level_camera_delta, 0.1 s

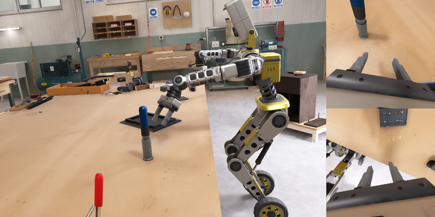R 258 397 2185, 0 100 0, -53 0 85, 45. L -52 402 1280, -55 77 -33, -56 -4 82, 70. Base. Camera 521, -2 26 97, 100 8 0

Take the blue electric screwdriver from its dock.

R500500500 L505492451489503513500
